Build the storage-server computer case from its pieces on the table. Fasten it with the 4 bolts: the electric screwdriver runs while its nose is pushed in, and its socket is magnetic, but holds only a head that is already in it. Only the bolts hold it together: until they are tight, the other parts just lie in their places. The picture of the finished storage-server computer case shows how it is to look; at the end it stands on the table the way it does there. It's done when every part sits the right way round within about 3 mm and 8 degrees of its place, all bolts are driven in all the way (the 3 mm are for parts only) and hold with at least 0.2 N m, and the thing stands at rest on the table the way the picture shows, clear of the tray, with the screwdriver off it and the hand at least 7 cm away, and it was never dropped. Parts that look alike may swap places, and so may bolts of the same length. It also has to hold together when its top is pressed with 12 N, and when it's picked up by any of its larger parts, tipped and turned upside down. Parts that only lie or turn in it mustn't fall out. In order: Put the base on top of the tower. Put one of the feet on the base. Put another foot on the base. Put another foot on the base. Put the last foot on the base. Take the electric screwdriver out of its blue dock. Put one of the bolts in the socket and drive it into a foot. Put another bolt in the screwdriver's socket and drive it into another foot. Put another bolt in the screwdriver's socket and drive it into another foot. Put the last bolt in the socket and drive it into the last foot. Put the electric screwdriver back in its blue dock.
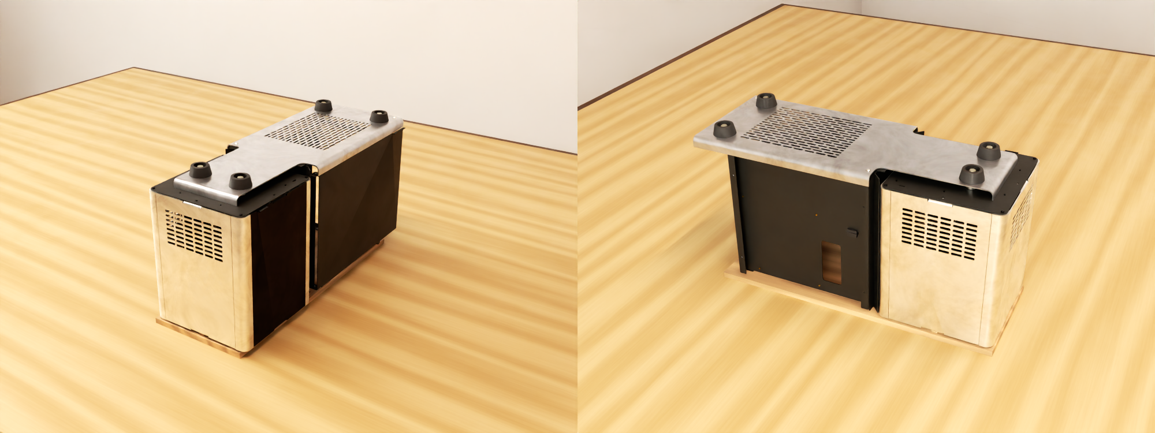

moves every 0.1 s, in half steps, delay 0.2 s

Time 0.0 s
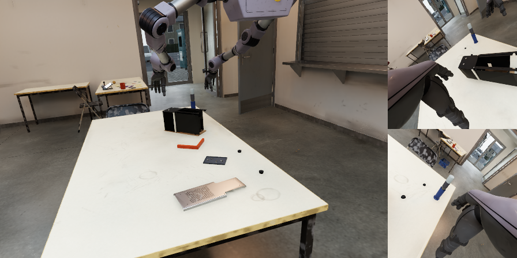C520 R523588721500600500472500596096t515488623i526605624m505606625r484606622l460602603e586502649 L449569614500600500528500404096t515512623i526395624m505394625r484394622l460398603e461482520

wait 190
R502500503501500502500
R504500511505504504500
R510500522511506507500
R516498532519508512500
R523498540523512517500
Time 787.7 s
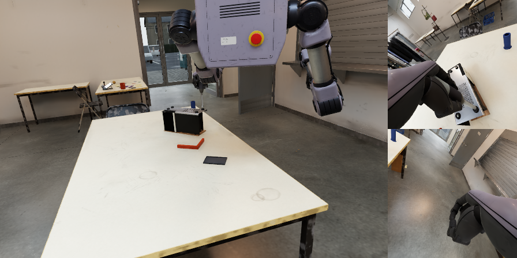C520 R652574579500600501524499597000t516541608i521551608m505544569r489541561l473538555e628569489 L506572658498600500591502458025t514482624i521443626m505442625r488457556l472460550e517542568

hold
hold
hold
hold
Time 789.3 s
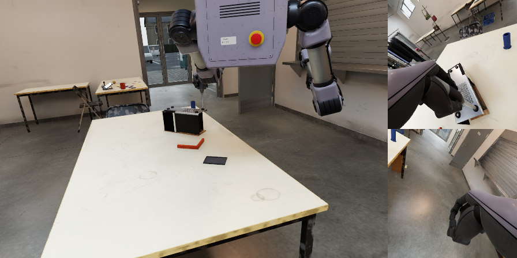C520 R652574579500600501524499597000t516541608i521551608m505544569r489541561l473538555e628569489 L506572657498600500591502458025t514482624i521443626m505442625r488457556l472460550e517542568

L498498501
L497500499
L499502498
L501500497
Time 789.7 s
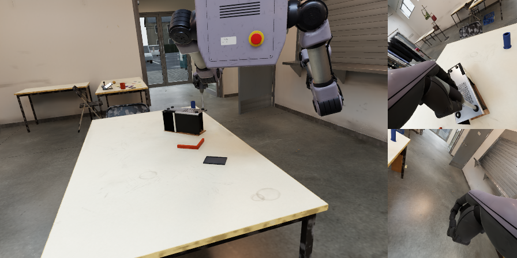C520 R652574579500600501524499597000t516541608i521551608m505544569r489541561l473538555e628569489 L506572657498600500591502458025t514482624i521443626m505442625r488457556l472460550e517542568

L501498497
L501496497
L502496499
L503502501
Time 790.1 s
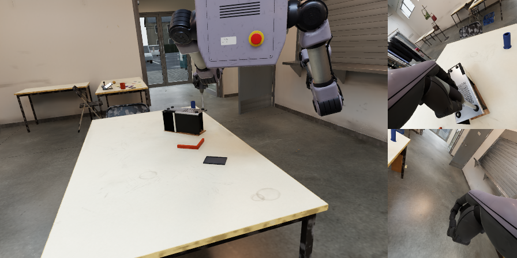C520 R652574579500600501524499597000t516541608i521551608m505544569r489541561l473538555e628569489 L506572657498600500591502458025t515482624i521443626m505442625r488457556l472460550e517543567

L502504503
hold
L501500502
L501496502
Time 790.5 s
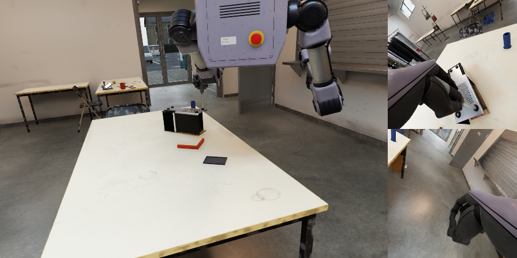C520 R652574579500600501524499597000t516541608i521551608m505544569r489541561l473538555e628569489 L506572657498600500591502458025t514482624i521443626m505442625r488457556l472460550e517542567

L499498503
L498500504
L497502502
L497500499
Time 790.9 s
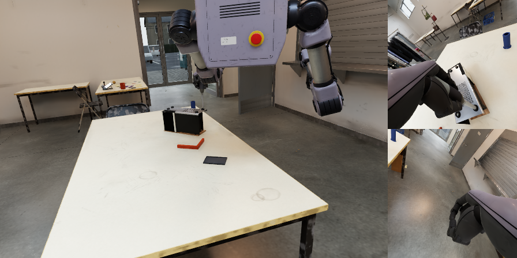C520 R652574579500600501524499597000t516541608i521551608m505544569r489541561l473538555e628569489 L506572657498600500591502458025t514482624i521443626m505442625r488457556l472460550e517542568

L497498499
L499494498
L499496498
L501502497
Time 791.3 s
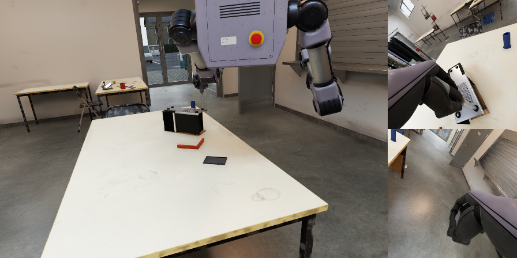C520 R652574579500600501524499597000t516541608i521551608m505544569r489541561l473538555e628569489 L506572657498600500591501458025t515482624i521443626m505442625r488457556l472460550e517542568

L502504499
hold
L503500501
L503496501
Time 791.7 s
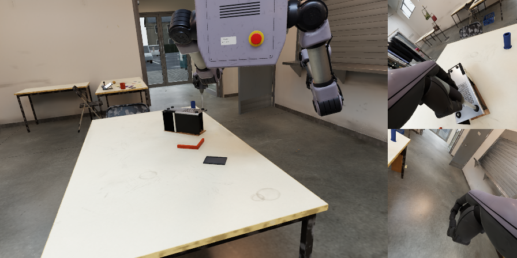C520 R652574579500600501524499597000t516541608i521551608m505544569r489541561l473538555e628569489 L506572657498600500591502458025t514482624i521443626m505442625r488457556l472460550e517543567

L503498501
L501502502
hold
L498500501
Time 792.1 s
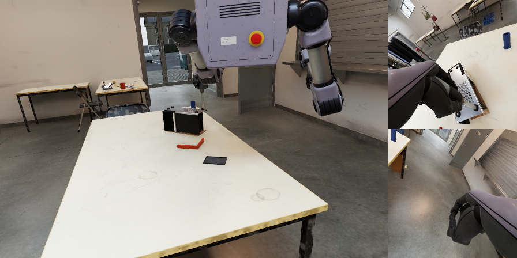C520 R652574579501600501524499597000t516541608i521551608m505544569r489541561l473538555e628569489 L506572657498600500591502458025t515482624i521443626m505442625r488457556l472460550e517542567

hold
hold
hold
hold
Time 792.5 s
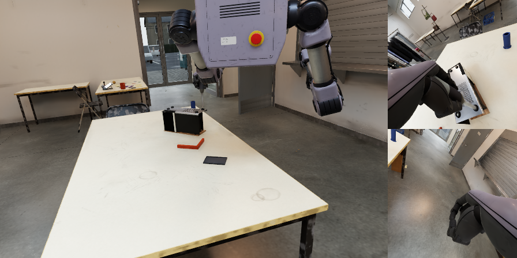C520 R652574579500600501524499597000t516541608i521551608m505544569r489541561l473538555e628569489 L506572657498600500591502458025t514482624i521443626m505442625r488457556l472460550e517542568

hold
hold
hold
hold
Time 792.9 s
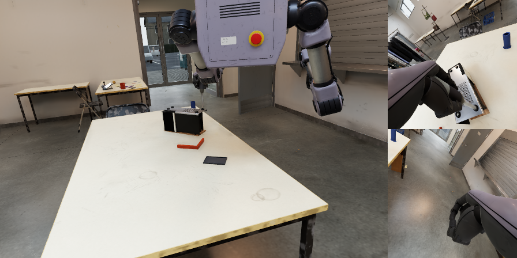C520 R652574579500600501524499597000t516541608i521551608m505544569r489541561l473538555e628569489 L506572657498600500591502458025t514482624i521443626m505442625r488457556l472460550e517542568

hold
hold
hold
hold
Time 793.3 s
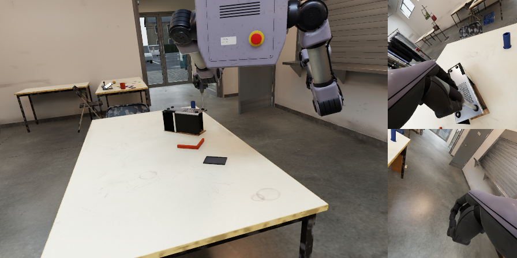C520 R652574579500600501524499597000t516541608i521551608m505544569r489541561l473538555e628569489 L506572657498600500591502458025t514482624i521443626m505442625r488457556l472460550e517542568

hold
hold
hold
hold
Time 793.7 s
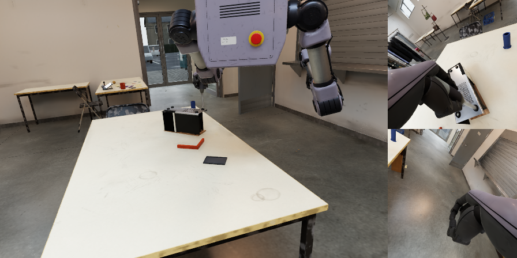C520 R652574579500600501524499597000t516541608i521551608m505544569r489541561l473538555e628569489 L506572657498600500591502458025t514482624i521443626m505442625r488457556l472460550e517542568

hold
hold
hold
hold
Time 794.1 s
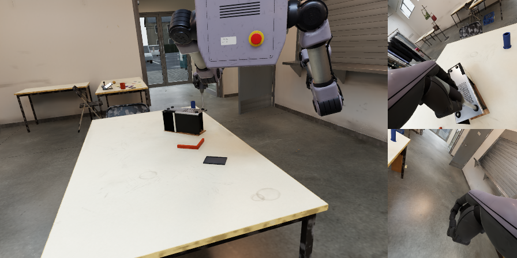C520 R652574579500600501524499597000t516541608i521551608m505544569r489541561l473538555e628569489 L506572657498600500591502458025t514482624i521443626m505442625r488457556l472460550e517542568

hold
hold
hold
hold
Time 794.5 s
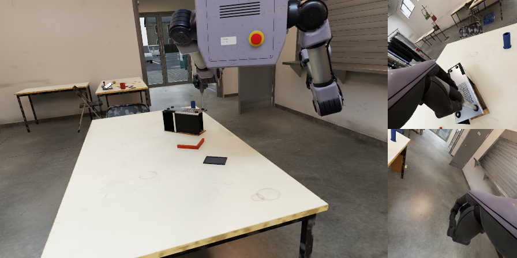C520 R652574579500600501524499597000t516541608i521551608m505544569r489541561l473538555e628569489 L506572657498600500591502458025t514482624i521443626m505442625r488457556l472460550e517542568

hold
hold
hold
hold
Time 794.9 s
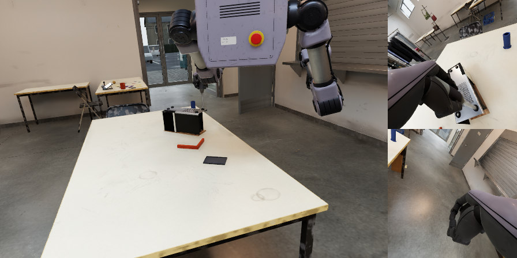C520 R652574579500600501524499597000t516541608i521551608m505544569r489541561l473538555e628569489 L506572657498600500591502458025t514482624i521443626m505442625r488457556l472460550e517542568

hold
hold
hold
hold
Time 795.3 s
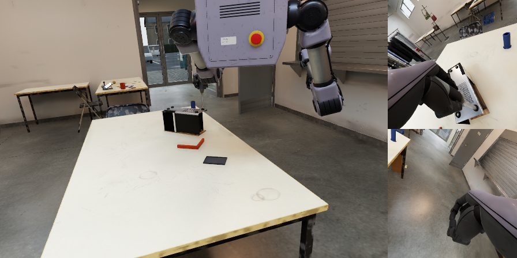C520 R652574579500600501524499597000t516541608i521551608m505544569r489541561l473538555e628569489 L506572657498600500591502458025t514482624i521443626m505442625r488457556l472460550e517542568

hold
hold
hold
hold
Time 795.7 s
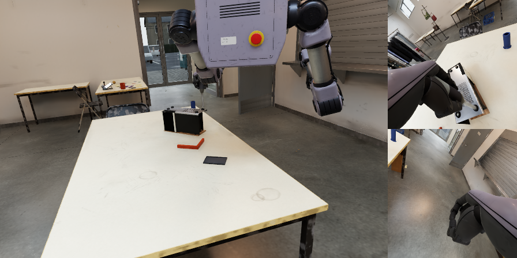C520 R652574579500600501524499597000t516541608i521551608m505544569r489541561l473538555e628569489 L506572657498600500591502458025t514482624i521443626m505442625r488457556l472460550e517542568

L500498500
hold
hold
L499500498
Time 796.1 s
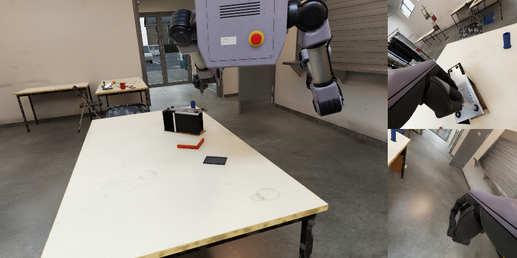C520 R652574579500600501524499597000t516541608i521551608m505544569r489541561l473538555e628569489 L506572657498600500591502458025t515482624i521443626m505442625r488457556l472460550e517542568

hold
L502500499
L503498501
L502498503
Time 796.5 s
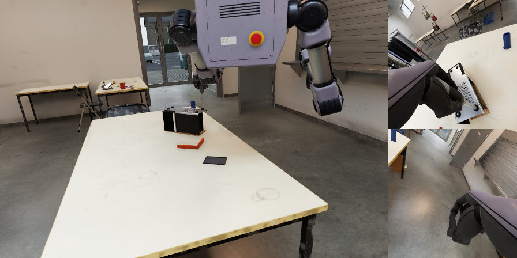C520 R652574579500600501524499597000t516541608i521551608m505544569r489541561l473538555e628569489 L506572657498600500591502458025t515482624i521443626m505442625r488457556l472460550e517543567

hold
L499500503
hold
L497500502
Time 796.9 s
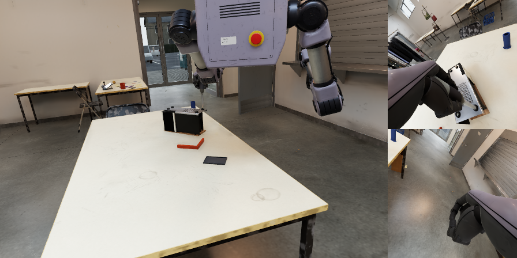C520 R652574579500600501524499597000t516541608i521551608m505544569r489541561l473538555e628569489 L506572657498600500591502458025t514482624i521443626m505442625r488457556l472460550e517542568

L497498502
L497496499
L497498499
L499500498
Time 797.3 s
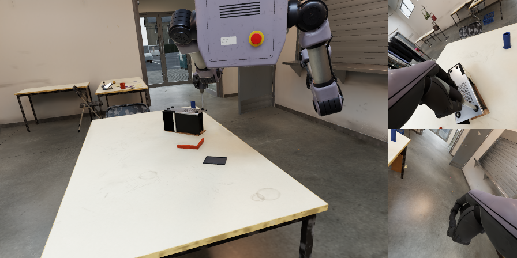C520 R652574579500600501524499597000t516541608i521551608m505544569r489541561l473538555e628569489 L506572657498600500591501458025t515482624i521443626m505442625r488457556l472460550e517542568

L501500497
hold
L503500498
L504498500
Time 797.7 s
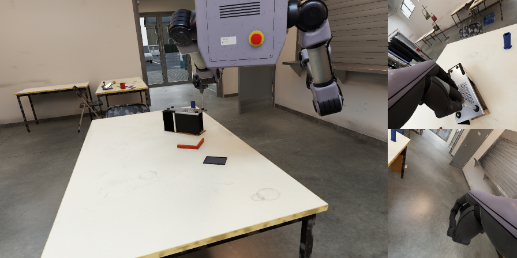C520 R652574579500600501524499597000t516541608i521551608m505544569r489541561l473538555e628569489 L506572657498600500591502458025t515482624i521443627m505442625r488457556l472460550e517543567

L503500501
Li497527487
L501500502
L502500503
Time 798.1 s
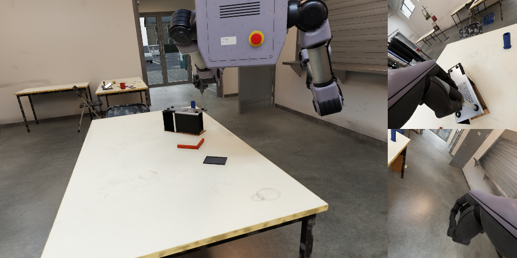C520 R652574579501600501524499597000t516541608i521551608m505544569r489541561l473538555e628569489 L506572657498600500591502458025t515482624i521443626m505442625r488457556l472460550e517543567

L500498504
hold
L497498502
L496500500
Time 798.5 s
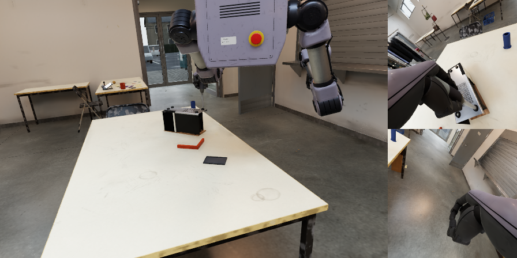C520 R652574579500600501524499597000t516541608i521551608m505544569r489541561l473538555e628569489 L506572657498600500591502458025t515482624i521443627m505442625r488457556l472460550e517542568

hold
L497500499
L498498497
hold
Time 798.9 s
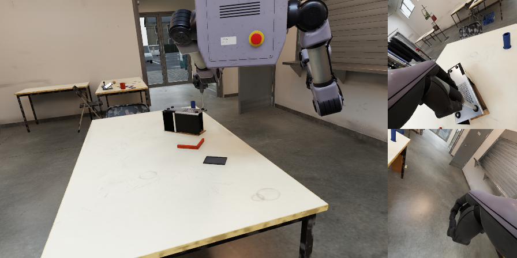C520 R652574579500600501524499597000t516541608i521551608m505544569r489541561l473538555e628569489 L506572657498600500591501458025t514482624i521443626m505442625r488457556l472460550e517542568

L502498499
L503500501
L503500501
hold
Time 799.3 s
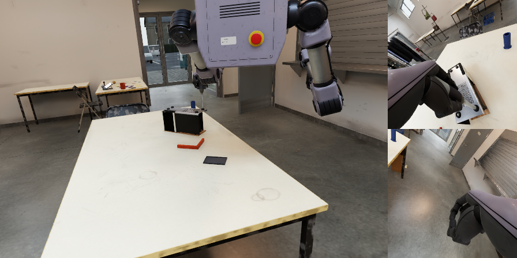C520 R652574579500600501524499597000t516541608i521551608m505544569r489541561l473538555e628569489 L506572657498600500591502458025t515482624i521443627m505442625r488457556l472460550e517543567

hold
hold
hold
hold
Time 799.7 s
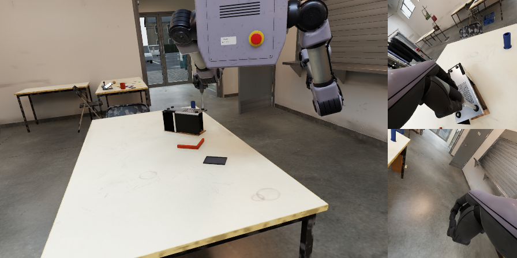C520 R652574579500600501524499597000t516541608i521551608m505544569r489541561l473538555e628569489 L506572657498600500591502458025t515482624i521443627m505442625r488457556l472460550e517543567

hold
hold
hold
hold
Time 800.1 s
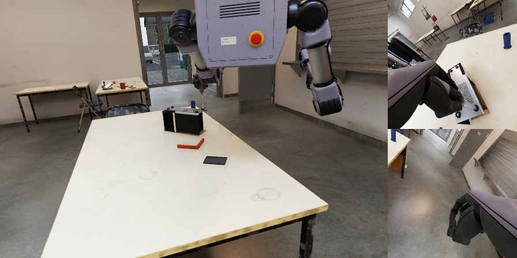C520 R652574579500600501524499597000t516541608i521551608m505544569r489541561l473538555e628569489 L506572657498600500591502458025t515482624i521443627m505442625r488457556l472460550e517543567

hold
hold
L500500500
L500502500
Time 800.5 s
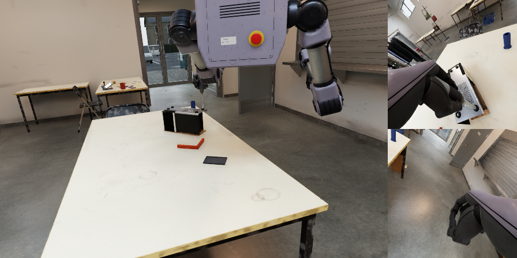C520 R652574579500600501524499597000t516541608i521551608m505544569r489541561l473538555e628569489 L506572657498600500591502458025t515482624i521443627m505442625r488457556l472460550e517543567

L500504500
L500506500
L500498500
hold
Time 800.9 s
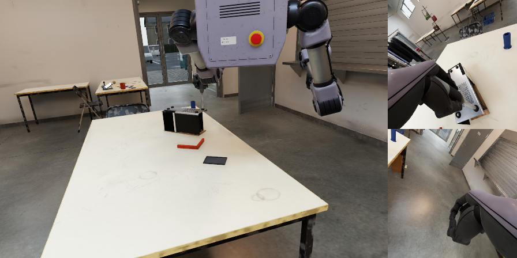C520 R652574579500600501524499597000t516541608i521551608m505544569r489541561l473538555e628569489 L506573657498600500591502458025t515482624i521443627m505442625r488457556l472460550e517543567

hold
hold
hold
hold
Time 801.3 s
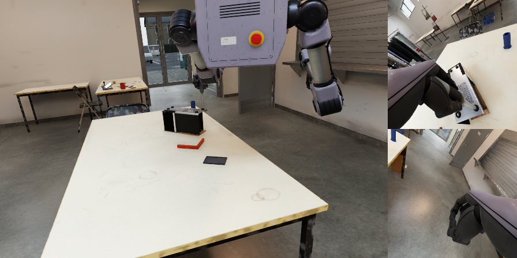C520 R652574579500600501524499597000t516541608i521551608m505544569r489541561l473538555e628569489 L506572657498600500591502458025t515482624i521443627m505442625r488457556l472460550e517543567

hold
hold
hold
hold
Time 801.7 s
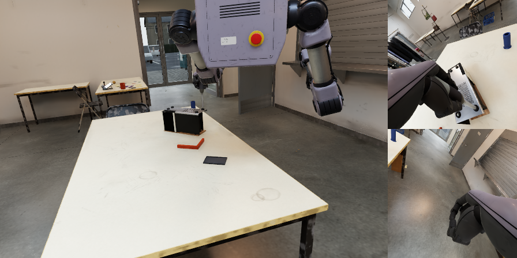C520 R652574579500600501524499597000t516541608i521551608m505544569r489541561l473538555e628569489 L506572657498600500591502458025t515482624i521443627m505442625r488457556l472460550e517543567

hold
hold
hold
hold
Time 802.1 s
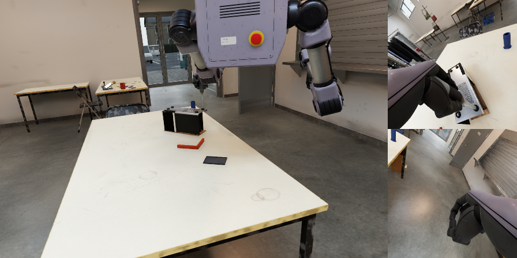C520 R652574579500600501524499597000t516541608i521551608m505544569r489541561l473538555e628569489 L506572657498600500591502458025t515482624i521443627m505442625r488457556l472460550e517543567

hold
hold
hold
hold
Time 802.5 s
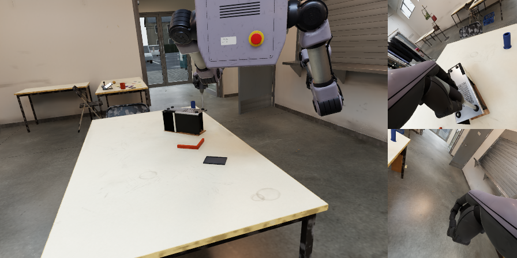C520 R652574579500600501524499597000t516541608i521551608m505544569r489541561l473538555e628569489 L506572657498600500591502458025t515482624i521443627m505442625r488457556l472460550e517543567

hold
hold
Lt505455483
hold
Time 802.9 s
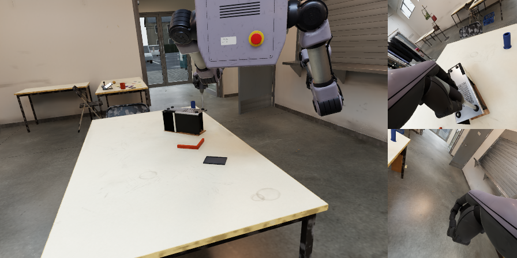C520 R652574579500600501524499597000t516541608i521551608m505544569r489541561l473538555e628569489 L506572657498600500591502458025t515482624i521443627m505442625r488457556l472460550e517543567

hold
hold
hold
hold
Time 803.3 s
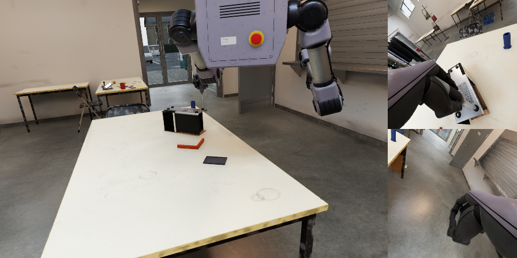C520 R652574579500600501524499597000t516541608i521551608m505544569r489541561l473538555e628569489 L506572657498600500591502458025t515482624i521443627m505442625r488457556l472460550e517543567

hold
hold
hold
hold
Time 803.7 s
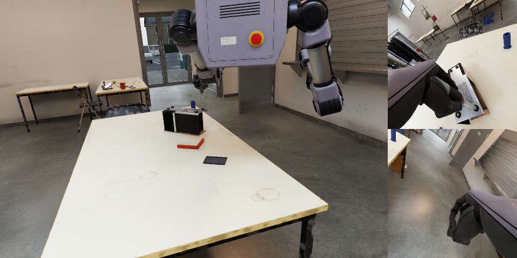C520 R652574579500600501524499597000t516541608i521551608m505544569r489541561l473538555e628569489 L506572657498600500591502458025t515482624i521443627m505442625r488457556l472460550e517543567

hold
hold
hold
hold
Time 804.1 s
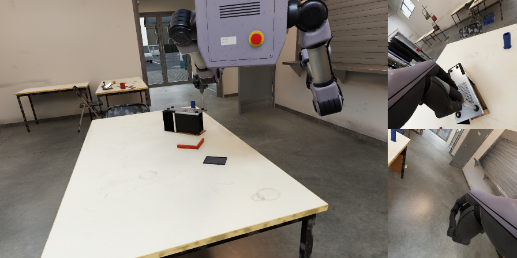C520 R652574579500600501524499597000t516541608i521551608m505544569r489541561l473538555e628569489 L506572657498600500591502458025t515482624i521443627m505442625r488457556l472460550e517543567

hold
hold
hold
hold
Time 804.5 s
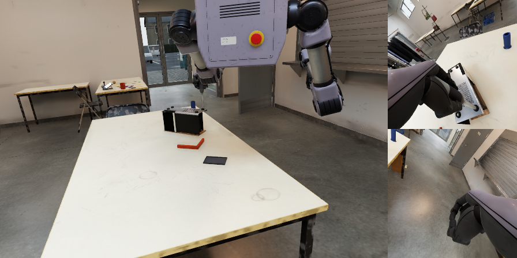C520 R652574579500600501524499597000t516541608i521551608m505544569r489541561l473538555e628569489 L506572657498600500591502458025t515482624i521443627m505442625r488457556l472460550e517543567

hold
L499498498
L499500498
hold
